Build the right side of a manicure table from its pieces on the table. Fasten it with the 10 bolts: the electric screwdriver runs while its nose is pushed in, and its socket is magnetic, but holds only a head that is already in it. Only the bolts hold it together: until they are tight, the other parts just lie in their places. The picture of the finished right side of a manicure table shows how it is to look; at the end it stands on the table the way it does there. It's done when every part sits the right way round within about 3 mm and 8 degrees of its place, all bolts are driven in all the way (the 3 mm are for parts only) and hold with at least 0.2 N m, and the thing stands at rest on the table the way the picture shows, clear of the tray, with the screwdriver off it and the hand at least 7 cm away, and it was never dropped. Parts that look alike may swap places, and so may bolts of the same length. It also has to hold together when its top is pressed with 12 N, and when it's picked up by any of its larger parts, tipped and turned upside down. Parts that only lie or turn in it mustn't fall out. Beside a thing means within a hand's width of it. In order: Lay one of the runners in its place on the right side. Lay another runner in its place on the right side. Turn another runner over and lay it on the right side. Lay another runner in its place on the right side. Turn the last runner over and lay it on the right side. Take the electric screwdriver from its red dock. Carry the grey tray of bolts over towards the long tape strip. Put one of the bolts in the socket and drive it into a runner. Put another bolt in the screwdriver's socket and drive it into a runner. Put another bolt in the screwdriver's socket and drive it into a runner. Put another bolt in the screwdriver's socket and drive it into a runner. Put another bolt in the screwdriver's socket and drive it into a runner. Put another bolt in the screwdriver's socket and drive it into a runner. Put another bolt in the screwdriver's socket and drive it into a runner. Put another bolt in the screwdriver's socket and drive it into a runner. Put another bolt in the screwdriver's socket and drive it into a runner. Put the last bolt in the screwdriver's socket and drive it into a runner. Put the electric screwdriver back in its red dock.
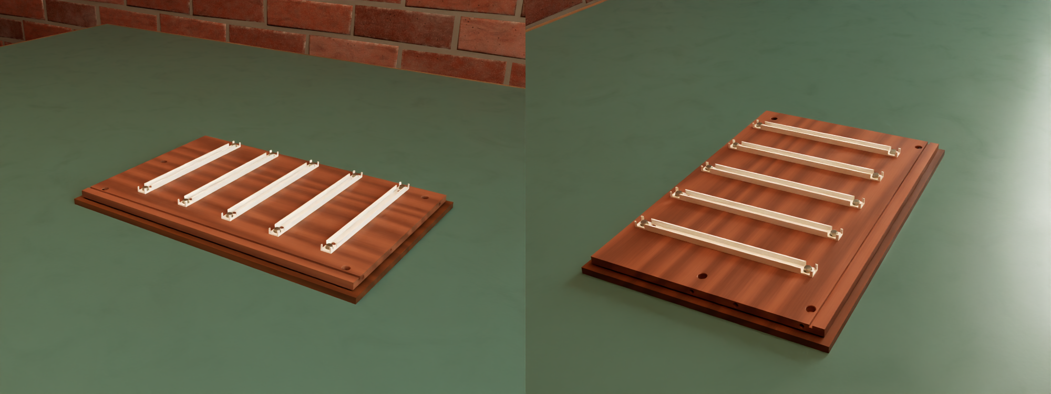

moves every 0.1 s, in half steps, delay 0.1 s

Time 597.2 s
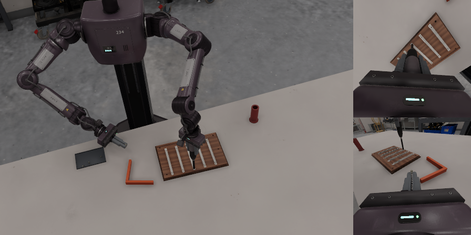C548 R410869541584528454452500412002e299800595 L491850514500600499422501562032e502754584

L500508504
L500510504
L498512504
L498512504e498518494
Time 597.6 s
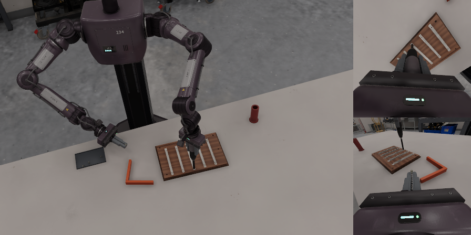C548 R410869541584528454452500412002e299800595 L491851514500600499422501562032e503755584

L498512504
L500514502
hold
hold
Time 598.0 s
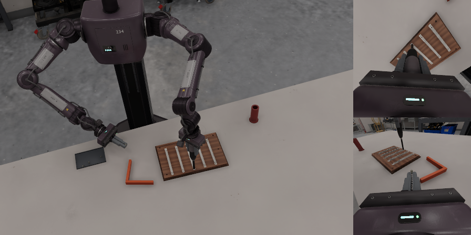C548 R410869541584528454452500412002e299800595 L491851514500600499422501562032e503757584

hold
L500512504
hold
hold
